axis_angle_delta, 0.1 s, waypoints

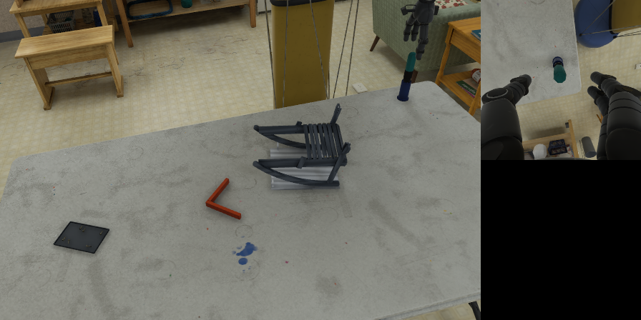R 520 234 251, -6 0 -100, -97 25 6, 111, tips 0 -68 181, 15 65 182, -15 65 182. Base. Camera 1865 -703 1038, -74 11 -66, 21 97 -7

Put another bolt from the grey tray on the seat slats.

position: 0.0 0.0 -0.1; gripper: 15.2; thumb: 0.0 -2.3 -0.4; index: 0.0 2.1 -0.3; middle: 0.0 2.1 -0.3
